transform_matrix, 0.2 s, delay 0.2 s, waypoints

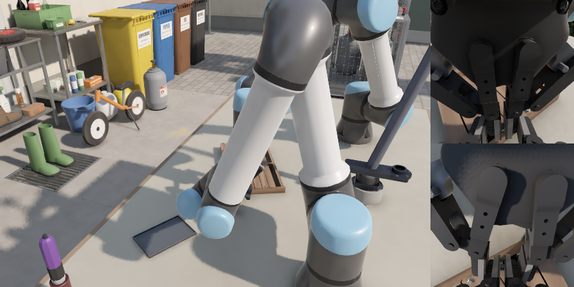R 357 133 812, 0 1 -100, 100 -7 0, 5. L 360 148 808, -18 -92 -34, -98 19 0, 32. Camera 72 1046 1454, 34 -82 -47, -93 -38 -2
right matrix: 0.074 0.997 0.004 0.357 0.997 -0.074 0.006 0.133 0.007 0.004 -1.000 0.812; gripper: 0.005
left matrix: -0.068 -0.982 -0.175 0.360 -0.333 0.188 -0.924 0.148 0.941 -0.005 -0.340 0.808; gripper: 0.032

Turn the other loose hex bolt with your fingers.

right matrix: 0.064 0.998 0.004 0.356 0.998 -0.064 -0.004 0.129 -0.004 0.004 -1.000 0.792; gripper: 0.000
left matrix: -0.075 -0.977 -0.202 0.361 -0.328 0.216 -0.920 0.147 0.942 -0.002 -0.337 0.808; gripper: 0.000
